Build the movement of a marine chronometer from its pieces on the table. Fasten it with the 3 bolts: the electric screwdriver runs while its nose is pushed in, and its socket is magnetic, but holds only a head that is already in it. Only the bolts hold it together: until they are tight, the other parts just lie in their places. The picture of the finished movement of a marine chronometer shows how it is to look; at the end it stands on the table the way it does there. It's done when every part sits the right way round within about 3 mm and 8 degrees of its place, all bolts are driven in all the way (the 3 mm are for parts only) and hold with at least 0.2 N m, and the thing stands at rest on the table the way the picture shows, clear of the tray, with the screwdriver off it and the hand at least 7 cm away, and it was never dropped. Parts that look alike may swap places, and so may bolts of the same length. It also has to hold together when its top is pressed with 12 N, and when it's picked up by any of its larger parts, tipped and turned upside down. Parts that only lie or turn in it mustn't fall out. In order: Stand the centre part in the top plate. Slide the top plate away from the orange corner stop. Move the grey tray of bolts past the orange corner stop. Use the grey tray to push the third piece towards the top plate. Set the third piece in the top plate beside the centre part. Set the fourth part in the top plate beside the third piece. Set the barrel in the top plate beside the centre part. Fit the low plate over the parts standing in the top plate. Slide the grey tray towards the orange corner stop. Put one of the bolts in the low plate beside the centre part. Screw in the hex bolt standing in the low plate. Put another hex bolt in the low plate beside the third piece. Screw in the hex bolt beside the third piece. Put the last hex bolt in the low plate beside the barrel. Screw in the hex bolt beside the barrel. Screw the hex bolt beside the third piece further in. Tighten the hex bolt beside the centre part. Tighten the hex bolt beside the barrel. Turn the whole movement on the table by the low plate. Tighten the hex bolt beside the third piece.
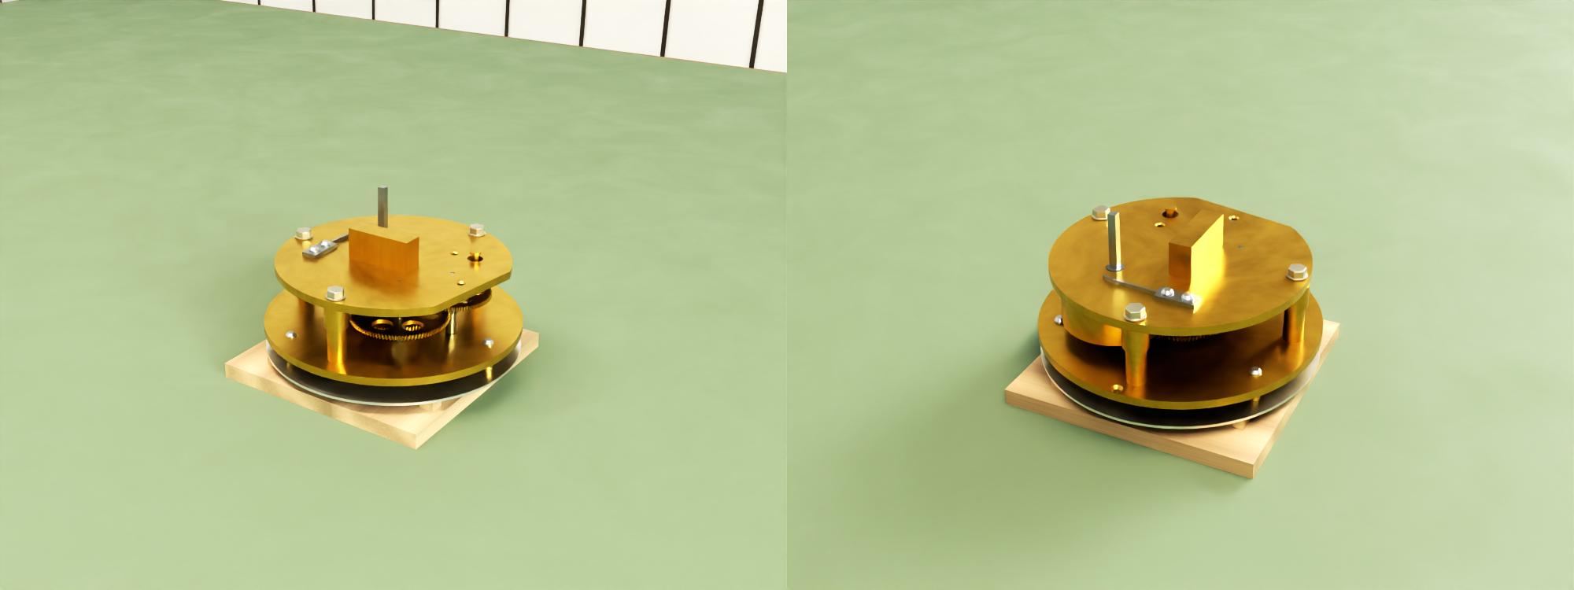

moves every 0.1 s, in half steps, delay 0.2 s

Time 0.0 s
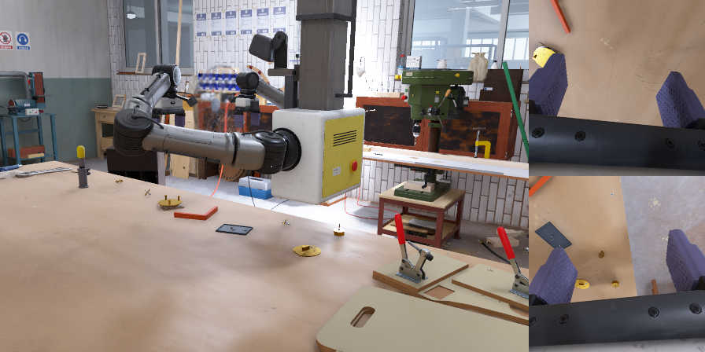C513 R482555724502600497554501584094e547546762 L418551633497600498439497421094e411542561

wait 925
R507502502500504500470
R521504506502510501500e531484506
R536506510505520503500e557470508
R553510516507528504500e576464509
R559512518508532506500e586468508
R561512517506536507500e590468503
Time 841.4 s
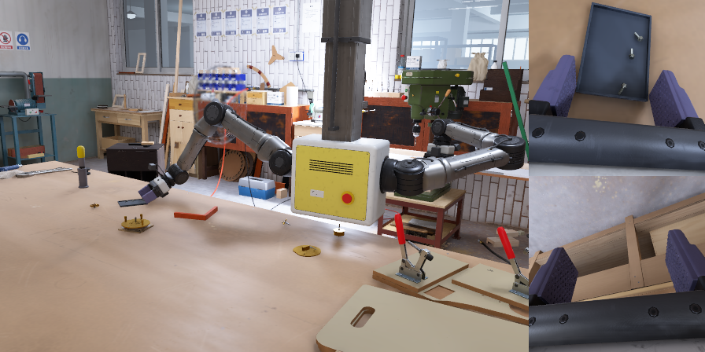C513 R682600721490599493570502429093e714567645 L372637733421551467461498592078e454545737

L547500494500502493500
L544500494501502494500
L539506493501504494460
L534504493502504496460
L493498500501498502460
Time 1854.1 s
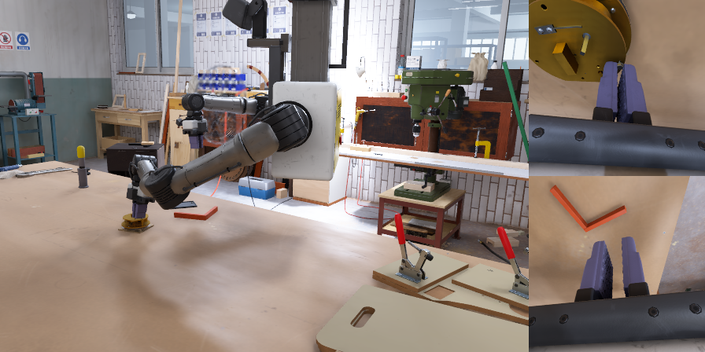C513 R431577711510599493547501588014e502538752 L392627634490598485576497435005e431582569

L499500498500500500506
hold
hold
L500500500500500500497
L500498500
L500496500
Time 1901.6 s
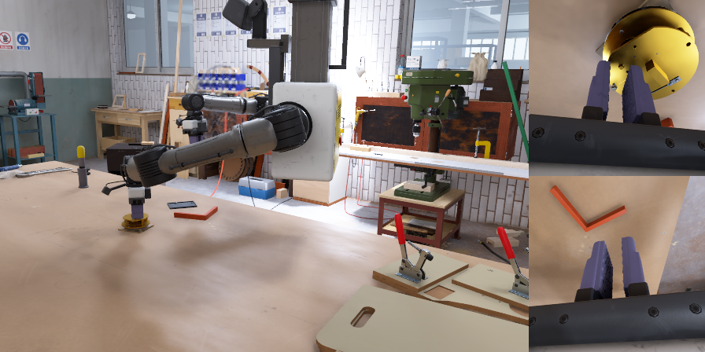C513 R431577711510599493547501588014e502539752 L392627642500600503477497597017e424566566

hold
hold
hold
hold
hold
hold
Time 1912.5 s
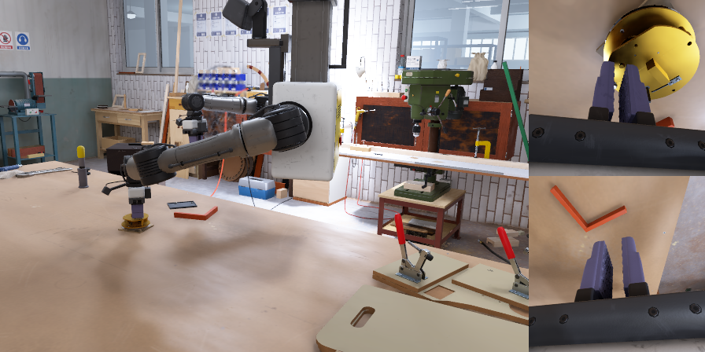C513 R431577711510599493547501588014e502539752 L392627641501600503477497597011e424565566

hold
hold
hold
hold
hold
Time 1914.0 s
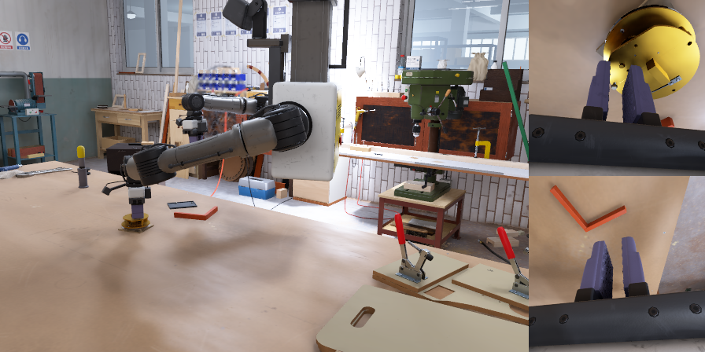C513 R431577711510599493547501588014e502539752 L392627641501600503477497597017e424565566

hold
hold
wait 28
L500500500500500500497
L501500497500484500500
L501498496501462502500
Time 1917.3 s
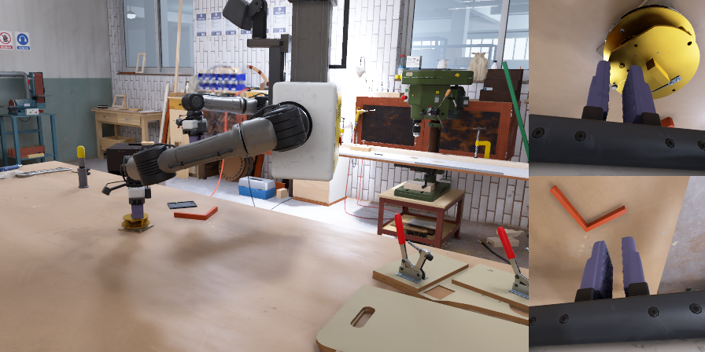C513 R431577711510599493547501588014e502539752 L392627641501600503477497597017e424565566

L502500493501434502500
L506500492500410500497
L509500490499396498500
L511500490500394500500e501510485
L513500493500394500500
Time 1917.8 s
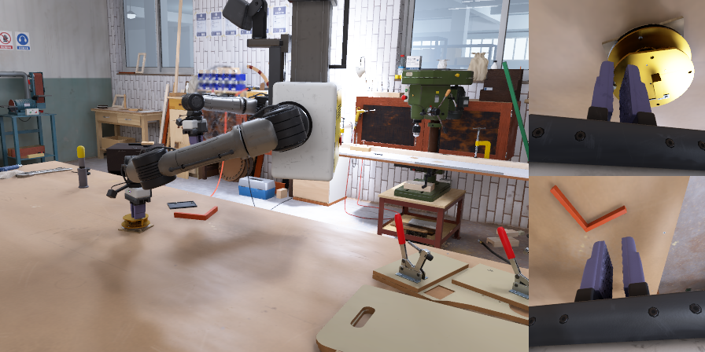C513 R431577711510599493547501588014e502539752 L391627640498600503430497571011e424567564

L511500496500392500500
L513500500500392500500
L513502502500392500503e506516498
L515500505500392500500
L511500507500392500500
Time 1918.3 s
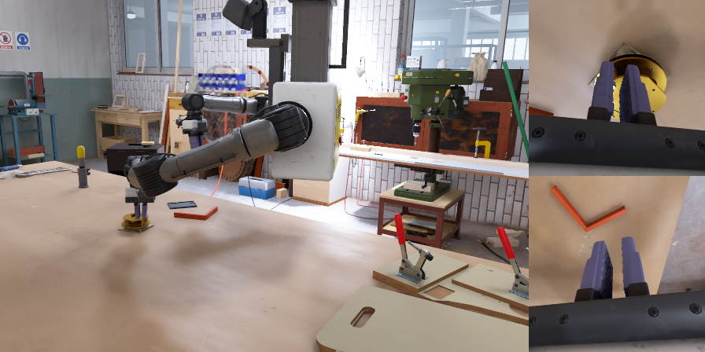C513 R431577711510599493547501588014e502538752 L392627638496600501402496481011e425571561

L510500509500394500500
L510500509500392500497e508516510
L507500513500392500500
L503498514500392500500
L501500515502394499497
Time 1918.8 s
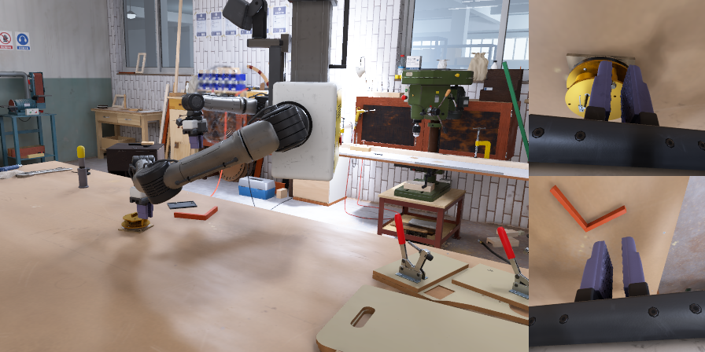C513 R431577711510599493547501588014e502538752 L395627637497600497462496407014e427576562

L498502513500392500500
L496502514500392500500e509512520
L494500513500394500500
L491498510500410500500
L494500506500430500500
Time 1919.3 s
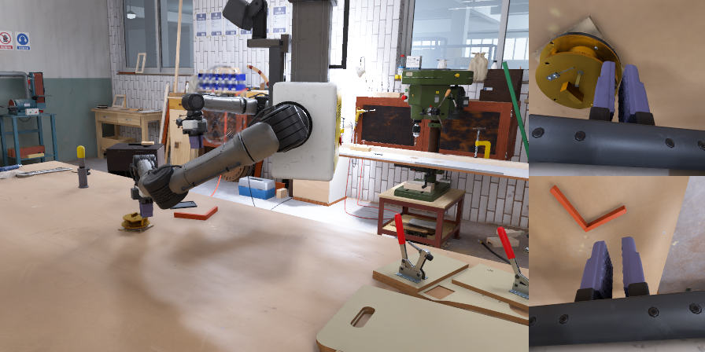C513 R431577711510599493547501588014e502539752 L397627639501600496556497418009e431581567

L497504503500458500500
L498504501500484500500
hold
L499502498501500502500
L500502500
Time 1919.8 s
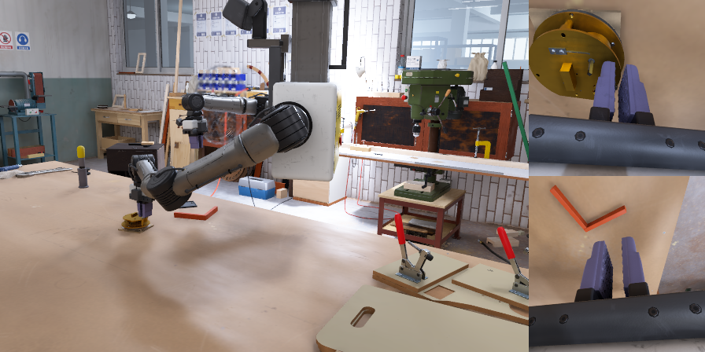C513 R431577711510599493547501588014e502539752 L397628641502600497586496450009e432583570

L500502500500500500497
hold
hold
hold
hold
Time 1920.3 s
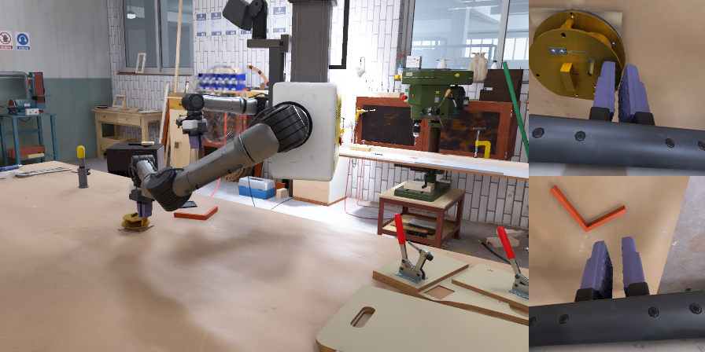C513 R431577711510599493547501588014e502539752 L397628641502600497586497450009e433583570

hold
hold
L502502499500516500500
L505502496500538500500
L508502493500566500500
L509502490500590500500e487484481
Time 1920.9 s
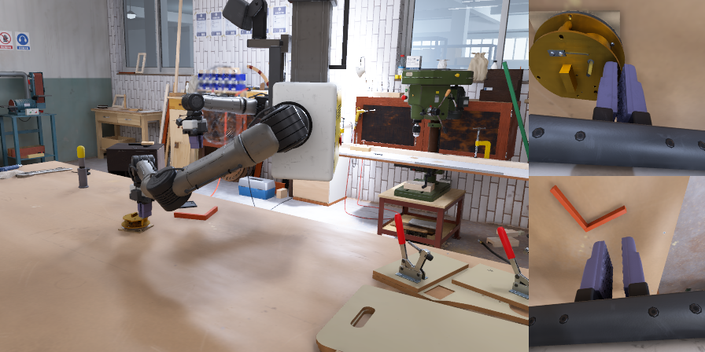C513 R431577711510599493547501588014e502539752 L397628640502600497582497443005e432583570

L506502487500604500500
L504502486500606500500
L502502487500608500500
L499500485498608501500
L497500486498606501500e486476486
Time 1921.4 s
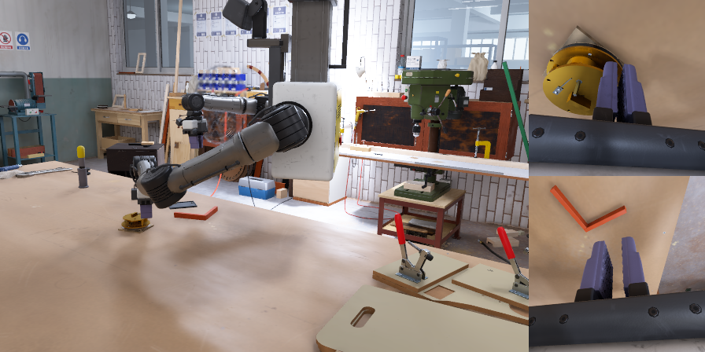C513 R431577711510599493547501588014e502539752 L396628638499600497520497402005e430580565

L495502487500608500500
L492500488500608500500
L490500491500608500500
L489500493498606501500
L488502496498606501500
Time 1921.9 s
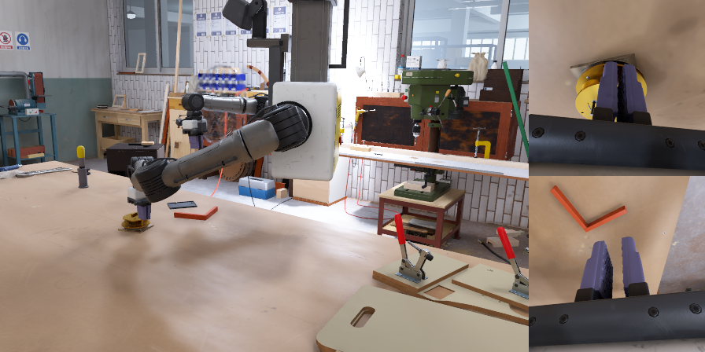C513 R431577711510599493547501588014e502538752 L394628637496600499422497437005e427575561

L489502498500606500500e491478503
L487502500500608500500
L489502504500608500500
L487502507500608500500
L490502508500608500500
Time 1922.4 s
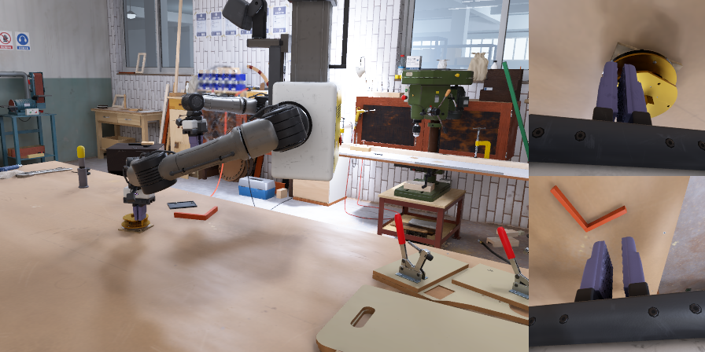C513 R431577711510599493547501588014e502539752 L392628639497600502405497530005e425570562

L491502510501608502500
L494502508501592502500e496484512
L496500508500570500514
L499500504500542500505
L499498503
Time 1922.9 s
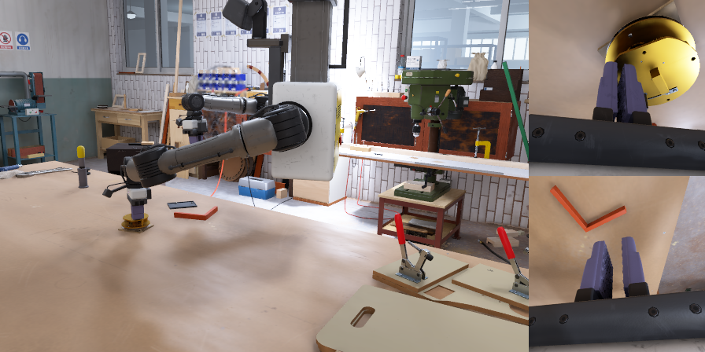C513 R431577711510599493547501588014e502539752 L392628641500600503465497594005e424566565

L500496500
L502494499500500500507
L500494500
hold
L500500500
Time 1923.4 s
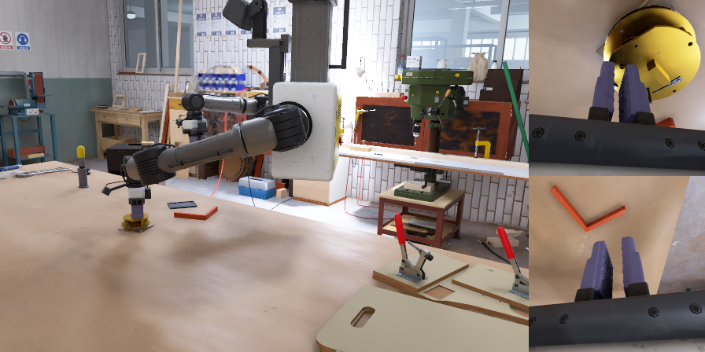C513 R431577711510599493547501588014e502539752 L392627641500600503478497597010e424565566

hold
hold
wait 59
L499500498500488500497
L501500496500468500500
L502500495500442500500
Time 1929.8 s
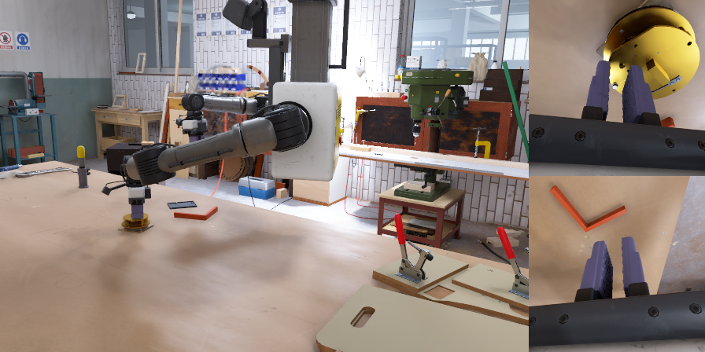C513 R431577711510599493547501588014e502539752 L392627641500600503477497597017e424565566

L506500492500416500500
L507500491500402500497
L509500490500396500500e501508485
L513500493500396500500
L513500495500394500500
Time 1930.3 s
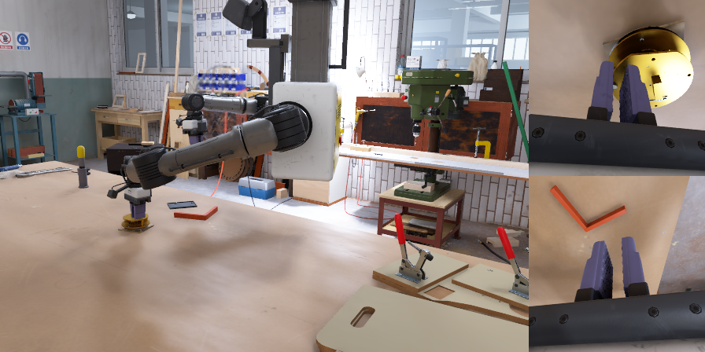C513 R431577711510599493547501588014e502539752 L391627640498600503427497568011e424568563

L515502499499394498500
L513500502499396498500
L513500506500396500503e504514501
L511500507500394500500
L509500507500394500500
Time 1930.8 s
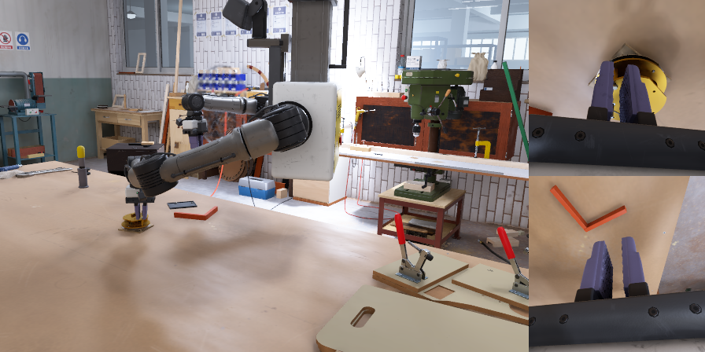C513 R431577711510599493547501588014e502538752 L392627638497600501401497489011e425572561

L508500510500396500500
L507500513500396500497
L505500513500394500500e509514514
L502500512500394500500
L498502511500394500500
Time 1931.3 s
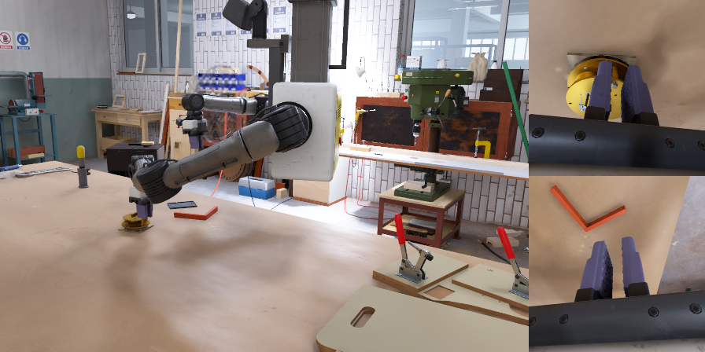C513 R431577711510599493547501588014e502539752 L394627637497600498453497412014e428577563

L498502511500396500500
L496500512500396500500e509512520
L491500512500396500500
L488498508500396500500
L489500506500406500503
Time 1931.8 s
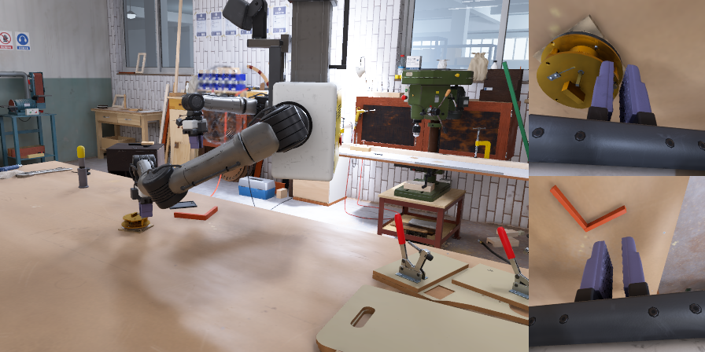C513 R431577711510599493547501588014e502539752 L396627639500600497554497416011e430581567

L493502505500426500500
L496502501500454500500
L498502501501480502497
L496504499
L496506499
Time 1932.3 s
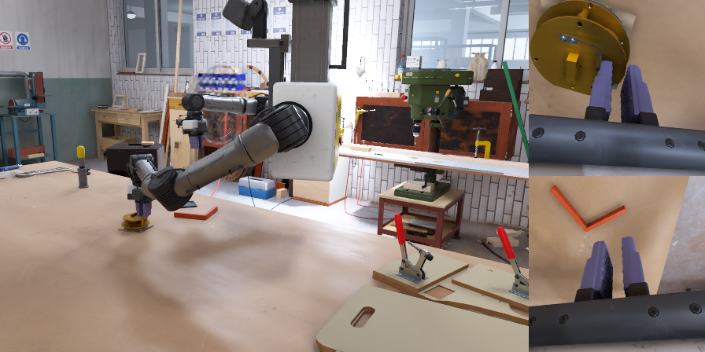C513 R432577711510599493547501588014e502539752 L396627641503600498597497474014e433584572

hold
hold
L500502500500500500497
hold
L500500500500500500497
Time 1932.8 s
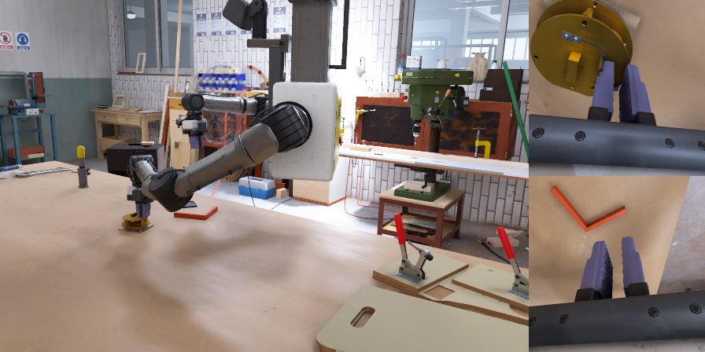C513 R431577711510599493547501588014e502539752 L396628641502600498597497476010e433584572

hold
L502500499500512500500
L504500499500532500507e492490494
L506500498500558500500
L509500495500584500500
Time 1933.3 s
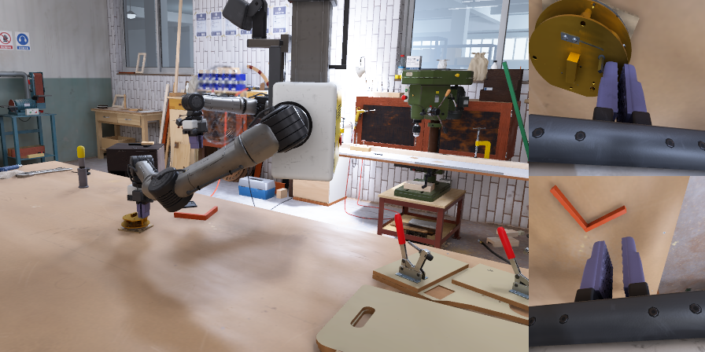C513 R431577711510599493547501588014e502539752 L396628641502600498597497476005e433584571

L510500492500598500500
L509500490500602500500
L507500489498604501500e485480482
L504498488498604501500
L502498487500604500500
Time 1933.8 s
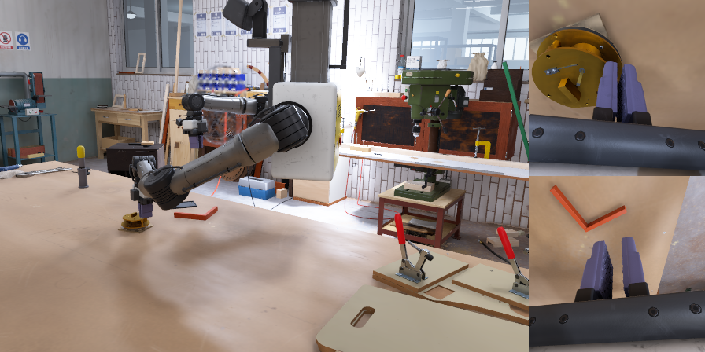C513 R431577711510599493547502588014e502539752 L396628639500600497553498415005e431581567

L500498487500604500500
L496498489500604500500
L493500487500602500500e487476488
L492500490500604500500
L490500491500604500500
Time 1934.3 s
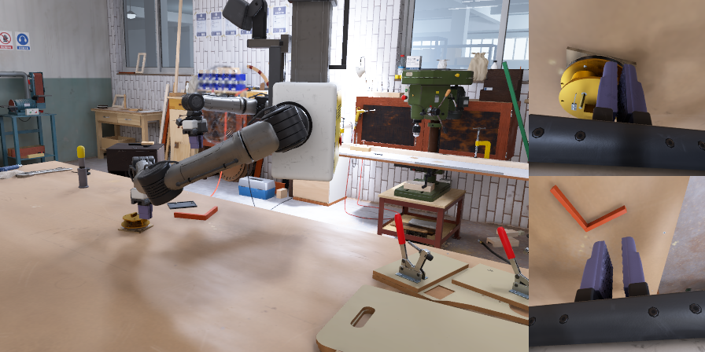C513 R431577711510599493547502588014e502539752 L395628637498600498461497408005e428577563

L489500493501604502500
L488500496501604502500
L487500498500604500500
L485500501500602500500e492478507
L486500503501602502500
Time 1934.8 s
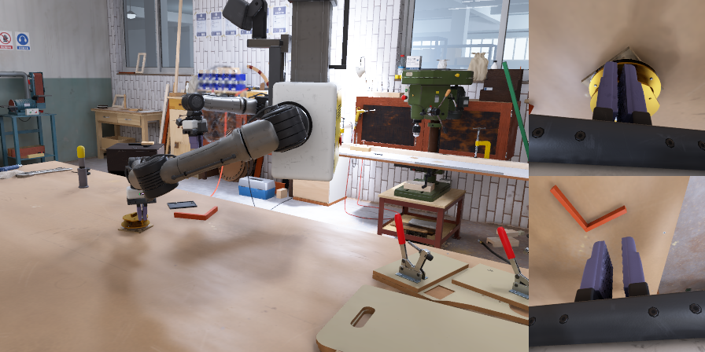C513 R431577711510599493547501588014e502539752 L392628638497600501402497478005e425572561

L489500504501604502500
L489500506500604500500
L491500510500604500500
L493500509501592502500
L496500508501572502500e498486511
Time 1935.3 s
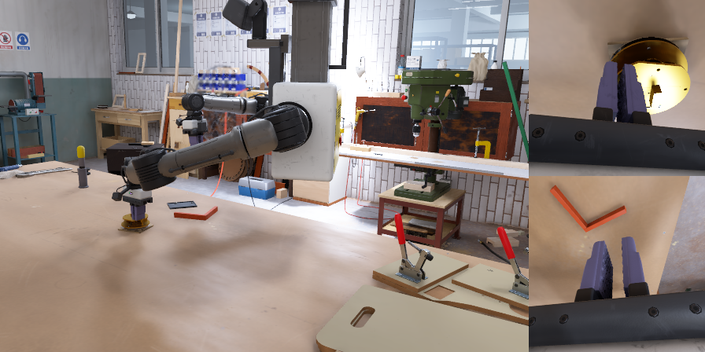C513 R431577711510599493547501588014e502539752 L391628640498600503420497559005e424568563

L498500505500546500514
L499500503500520500505
hold
L500500500500500500500
hold
